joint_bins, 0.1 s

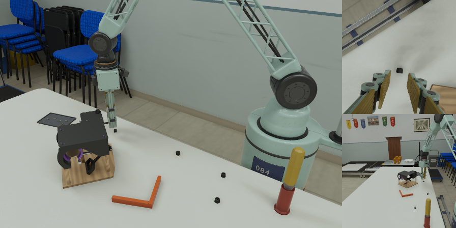R joints 63 36 112 0 33 -23, 351 -629 827, 0 1 -100, 64 77 0, 38. Torso joints 6. Base. Camera 1096 162 1461, -73 -48 -49, -56 83 2

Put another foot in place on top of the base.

128 128 129 128 128 129 60 128 128 128 128
